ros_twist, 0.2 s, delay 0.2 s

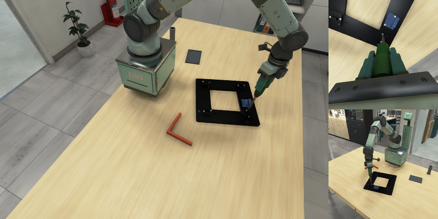R 541 8 207, 0 0 -100, 60 80 0, 33. Camera 394 -654 743, -26 55 -79, 91 42 -1

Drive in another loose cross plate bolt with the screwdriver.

twist: {linear: {x: -0.012, y: 0.004, z: -0.017}, angular: {x: 0.00, y: 0.00, z: 0.00}}
gripper: {position: 0.000}
